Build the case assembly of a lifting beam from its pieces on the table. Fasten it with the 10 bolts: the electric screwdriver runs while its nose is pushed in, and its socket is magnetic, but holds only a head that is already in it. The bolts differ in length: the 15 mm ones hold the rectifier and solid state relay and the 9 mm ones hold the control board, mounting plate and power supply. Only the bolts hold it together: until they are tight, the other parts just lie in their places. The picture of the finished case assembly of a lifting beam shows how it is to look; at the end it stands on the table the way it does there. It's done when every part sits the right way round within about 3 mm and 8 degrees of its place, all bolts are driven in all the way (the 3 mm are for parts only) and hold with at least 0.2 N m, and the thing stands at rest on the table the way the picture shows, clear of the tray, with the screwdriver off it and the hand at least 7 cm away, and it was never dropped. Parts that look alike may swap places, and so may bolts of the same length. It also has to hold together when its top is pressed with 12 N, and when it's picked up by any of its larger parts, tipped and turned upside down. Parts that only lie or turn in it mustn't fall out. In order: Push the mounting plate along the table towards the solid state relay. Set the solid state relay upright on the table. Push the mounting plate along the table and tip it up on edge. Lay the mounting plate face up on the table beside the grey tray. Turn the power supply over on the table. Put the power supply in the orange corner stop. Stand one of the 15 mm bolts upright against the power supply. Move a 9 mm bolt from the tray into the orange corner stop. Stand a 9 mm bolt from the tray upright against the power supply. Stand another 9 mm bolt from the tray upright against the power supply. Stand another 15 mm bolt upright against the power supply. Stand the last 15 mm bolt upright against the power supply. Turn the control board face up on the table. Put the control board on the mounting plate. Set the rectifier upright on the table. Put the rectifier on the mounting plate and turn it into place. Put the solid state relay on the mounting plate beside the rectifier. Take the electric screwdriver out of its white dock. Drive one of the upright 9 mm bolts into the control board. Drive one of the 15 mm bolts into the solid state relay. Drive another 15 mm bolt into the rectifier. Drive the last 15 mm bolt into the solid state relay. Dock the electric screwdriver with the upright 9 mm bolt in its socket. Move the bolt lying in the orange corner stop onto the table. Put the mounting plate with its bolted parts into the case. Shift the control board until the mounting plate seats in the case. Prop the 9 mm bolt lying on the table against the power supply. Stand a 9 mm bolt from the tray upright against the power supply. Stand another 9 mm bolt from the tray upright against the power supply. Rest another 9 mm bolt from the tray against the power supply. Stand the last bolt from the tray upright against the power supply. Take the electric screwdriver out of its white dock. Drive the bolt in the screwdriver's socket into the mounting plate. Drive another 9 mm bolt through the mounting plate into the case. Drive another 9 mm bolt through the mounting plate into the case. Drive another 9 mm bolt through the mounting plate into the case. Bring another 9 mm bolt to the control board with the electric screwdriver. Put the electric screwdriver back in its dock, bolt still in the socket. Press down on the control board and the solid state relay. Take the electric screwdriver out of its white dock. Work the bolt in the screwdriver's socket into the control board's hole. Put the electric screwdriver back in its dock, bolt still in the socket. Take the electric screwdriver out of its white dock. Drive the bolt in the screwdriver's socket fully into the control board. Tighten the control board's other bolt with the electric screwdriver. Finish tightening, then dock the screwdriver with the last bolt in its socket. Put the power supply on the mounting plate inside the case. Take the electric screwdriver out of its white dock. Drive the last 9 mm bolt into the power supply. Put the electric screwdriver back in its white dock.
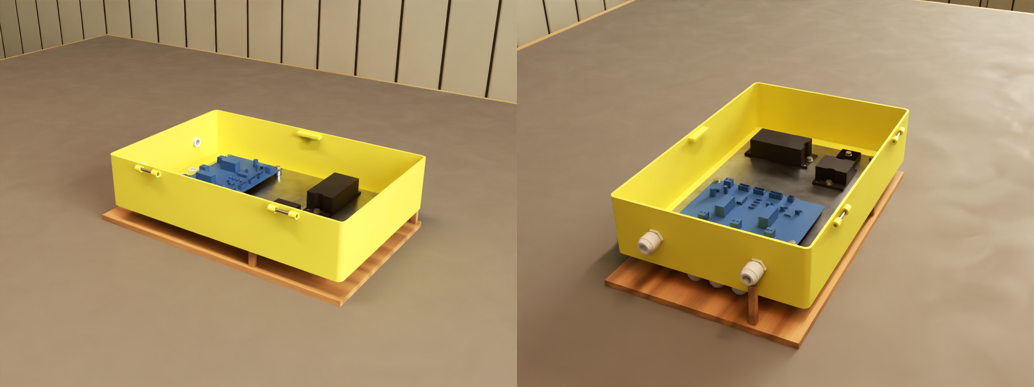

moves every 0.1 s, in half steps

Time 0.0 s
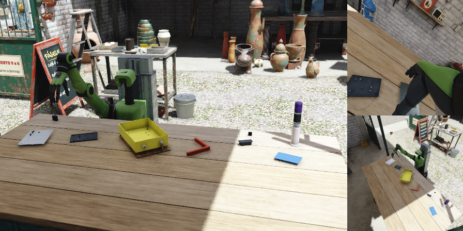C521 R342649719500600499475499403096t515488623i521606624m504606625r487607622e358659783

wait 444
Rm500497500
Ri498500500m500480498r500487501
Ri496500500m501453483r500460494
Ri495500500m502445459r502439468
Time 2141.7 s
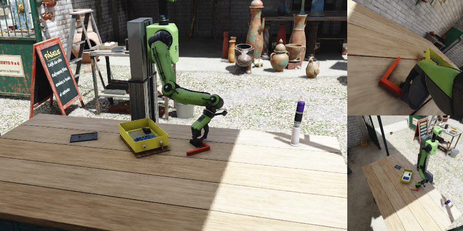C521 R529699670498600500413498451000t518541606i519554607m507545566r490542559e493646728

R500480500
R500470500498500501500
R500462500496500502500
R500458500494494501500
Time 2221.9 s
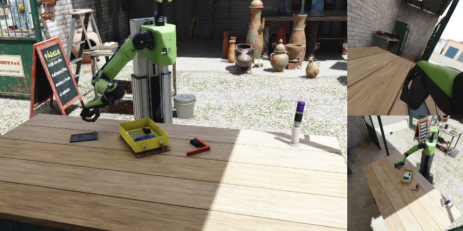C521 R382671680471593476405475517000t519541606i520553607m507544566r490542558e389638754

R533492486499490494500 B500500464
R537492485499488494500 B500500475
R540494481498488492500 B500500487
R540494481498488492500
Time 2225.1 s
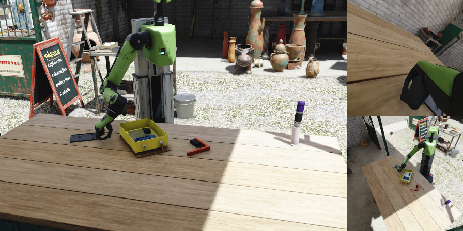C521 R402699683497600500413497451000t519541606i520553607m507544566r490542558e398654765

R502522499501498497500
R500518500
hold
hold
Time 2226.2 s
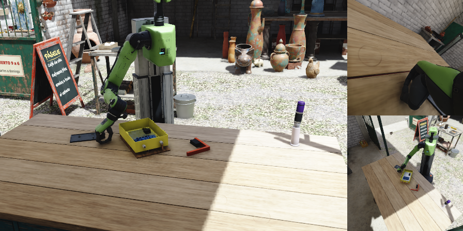C521 R402704682499600500413499450000t519541606i519553607m507544566r490542558e399655766

R500506500
R500504500
hold
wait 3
Ri500499499
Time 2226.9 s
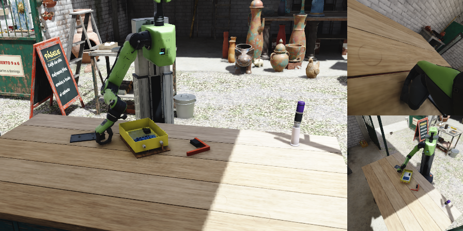C521 R402705682499600500413500450000t519541606i519553607m507544566r490542558e399655766

Rt500501500
Rt500499500i500501500
Rt500498500i500502500
hold
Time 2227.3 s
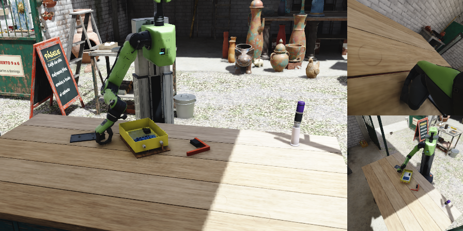C521 R402705682499600500413500450000t519540606i519554607m507544566r490542558e399655766

Ri500502500m500500503r500499503
Rt499499500m500499505r500499505
Ri499501501m500500506r500499505
Rt499498501i499502501m499500505r500499504
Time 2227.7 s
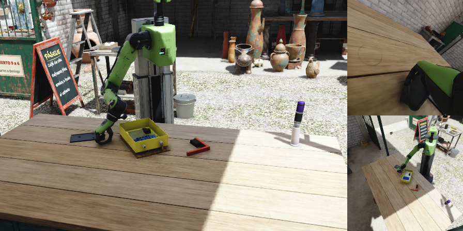C521 R402705682499600500413500450000t518538606i519556607m507543571r490541563e399655766

Rr500499503
Rt500498500
Ri500501500m500500501
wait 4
Rt500498501i500502500
R500494500
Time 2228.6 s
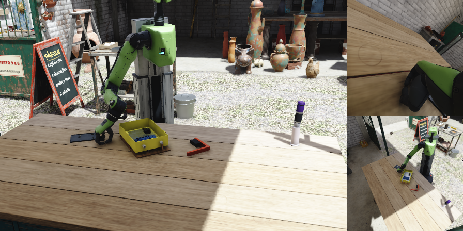C521 R402705682499600500413500450000t518536606i519558608m506544574r490540566e399655766

R499490503501500502500t500498500
R498484514500500504500
R497482521
R497488517499500503500
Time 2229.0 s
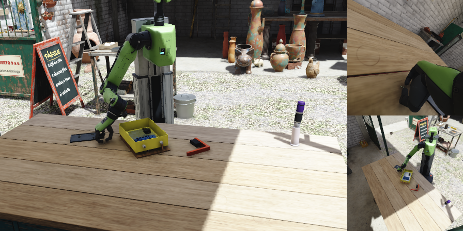C521 R401703685497600500413498450003t518534606i519560608m506544574r490540566e397654767

hold
R501500502
hold
hold
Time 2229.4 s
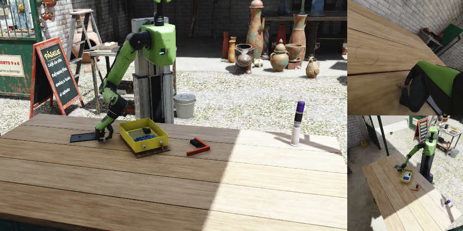C521 R401702686497600500413497450003t518534606i519560608m506544574r490540566e396654768

hold
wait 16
R500498500
R500494500
R500490500
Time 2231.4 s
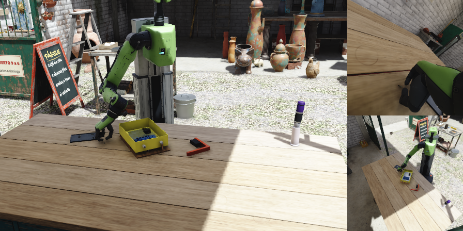C521 R401701686497600500413497450003t518534606i519560608m506544574r490540566e396654768

R500488500501502502500
R500486500
R502484499499500503500
R500488500
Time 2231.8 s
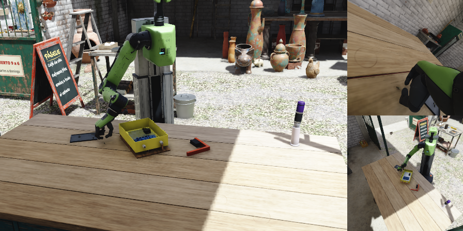C521 R401698685495600500413496451003t518534606i519560608m506544574r490540566e396654767

hold
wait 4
Rt500498503i499503504m500500502
Rt500490511i498514513m499502516
Rt501474518i500529517m498514536
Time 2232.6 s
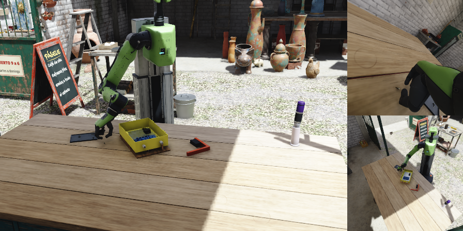C521 R401698685495600500413496451008t518531610i517565614m506543579r490540566e396653767

Rt498461514i504538511m499545546
Rt499468506m499558533
Rt498481499i506515498m502542513
Rt499492498m502523501
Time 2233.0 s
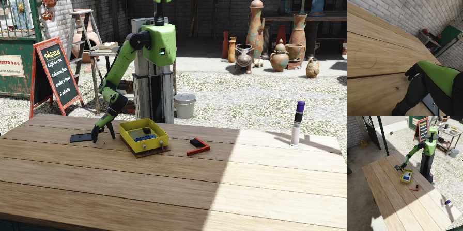C521 R401698685495600500413496451093t516492624i522603625m505598626r490540566e396653767

Ri502503499
hold
hold
hold
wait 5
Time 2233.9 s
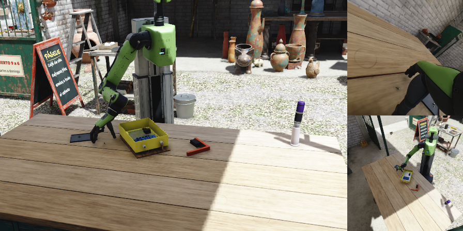C521 R401698685495600500413496451096t515488623i524606624m506606626r490540566e396653767

hold
hold
hold
hold
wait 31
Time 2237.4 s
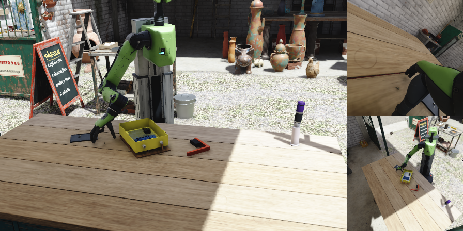C521 R401698685495600500413496451096t515488623i524606624m506606626r490540566e396653767

hold
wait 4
R502492499
R502482499e500482500
R500468500e500466500
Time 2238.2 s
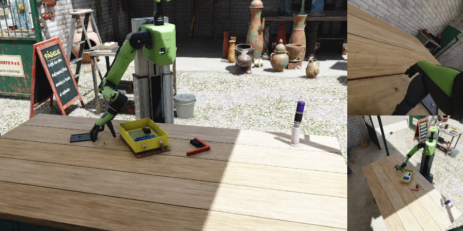C521 R401696685495600500413496450096t515488623i524606624m506606626r490540566e396652767

R498456501e501452502
R499448503e501444502
R500440500e501436502
R500434500e503428501
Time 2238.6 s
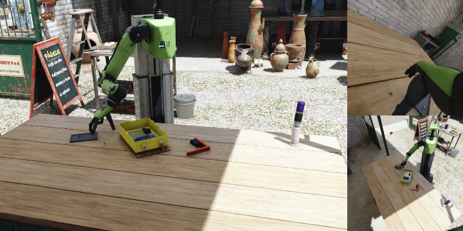C521 R401684685495600499413495451096t515488623i524606624m506606626r490540566e395642767

R500428500e503418501
R500426500e504410505
R500426500e507404506
R500432500e508400507
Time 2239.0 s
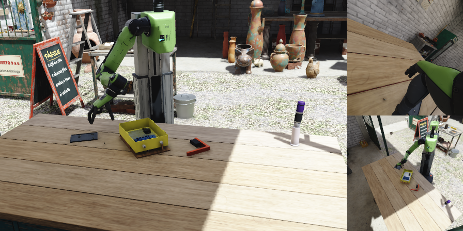C521 R401669685493600499413493451096t515488623i524606624m506606626r490540566e395631766

R500438500e510400511
R498448501e510402513
R498458501e511410515
R499472503e511422515
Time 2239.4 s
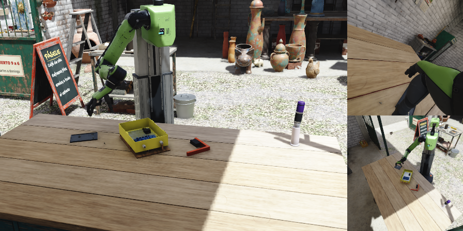C521 R401659685493600499413493451096t515488623i524606624m506606626r490540566e395621765

R499486503e511438515
Re510456511
hold
hold
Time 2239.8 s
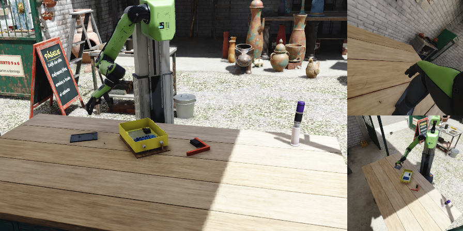C521 R401658686495600500413495451096t515488623i524606624m506606626r490540566e396614767

hold
hold
hold
R502498499 B500500502
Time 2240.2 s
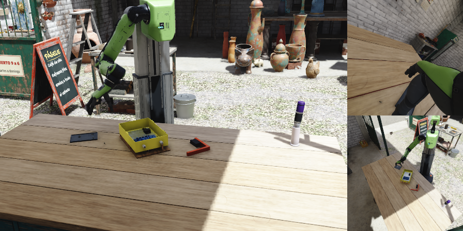C521 R401658685495600500413495451096t515488623i524606624m506606626r490540566e396614767

R505498497499498498500 B500500508
R514498493501496497500 B500500516
R525496488502494495500 B500500525
R532494487502492495500 B500500533
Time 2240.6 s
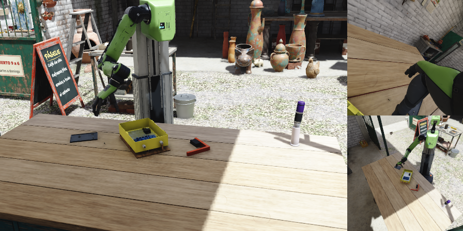C521 R413658681497600500417498444096t515488623i524606624m506606626r490540566e400615763

R533494486502490495500 B500500540
R532496489499490494500 B500500547
R531496490499492494500 B500500554
R530496493502492495500 B500500560
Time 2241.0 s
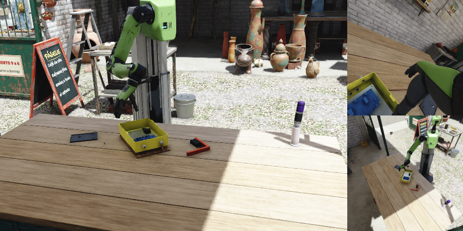C521 R441657673501600500431501428096t515488623i524606624m506606626r490540566e414616754

R531496494503492496500 B500500566
R530496497502492495500 B500500571
R528498498502494495500 B500500576
R524498500502494495500 B500500580
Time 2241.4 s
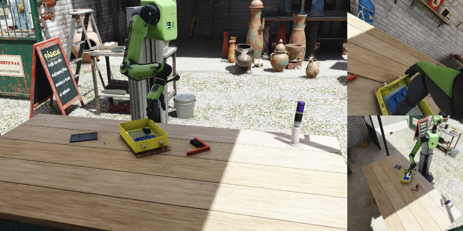C521 R482657670503600502451504413096t515488623i524606624m506606626r490540566e435617744

R521498501501494497500 B500500583
R517498503501494497500 B500500585
R514498502 B500500587
R510498502501498497500 B500500588
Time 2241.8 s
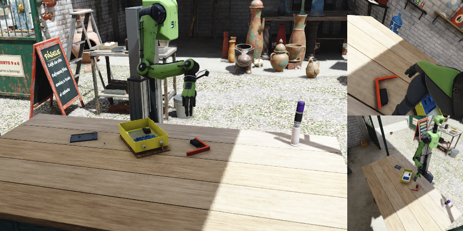C521 R524656679504600504477505403096t515488623i524606624m506606626r490540566e460618738

R508498503502498499500 B500500588
B500500587
R498500501 B500500586
R495500498 B500500583
